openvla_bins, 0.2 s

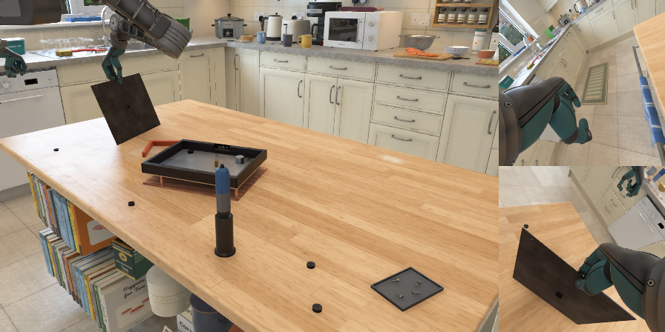R -525 -340 1641, 31 91 29, -91 19 37, 0, tips 17 43 123, 21 55 125, 4 55 125, -13 53 122. L -1010 -387 1787, 2 91 41, -21 40 -89, 16, tips 17 -25 107, 17 -68 107, 6 -43 74, -10 -41 66. Base. Camera 521, -1 -92 -38

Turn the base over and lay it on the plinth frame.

151 125 121 134 121 149 0 128 128 128 128 128 128 128 128 128 128 128 128 128 128 128 128 128 128 42 128 128 128 128 128 128 128 128 128 128 128 128 128 128 128
